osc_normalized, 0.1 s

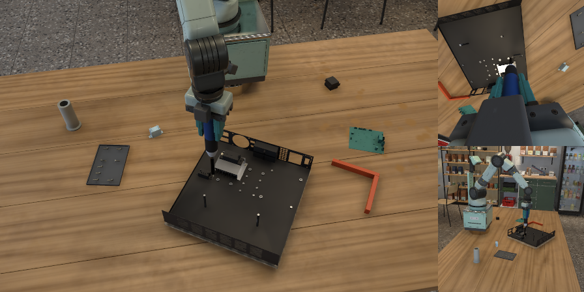R 440 -105 220, -1 0 -100, -53 -85 0, 32. Camera 1050 -164 892, -64 8 -76, 15 99 -2

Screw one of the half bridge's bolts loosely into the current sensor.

[-0.006, -0.002, -0.009, 0.000, 0.000, 0.000, 0.52]
